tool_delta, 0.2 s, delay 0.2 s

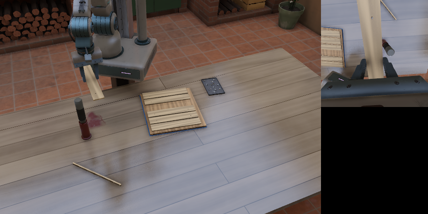R -290 751 1030, -1 100 0, -92 -1 -39, 42. Base. Camera 1097, 0 66 75, 100 0 0

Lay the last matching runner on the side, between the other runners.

R522406501500501462491 B500500500
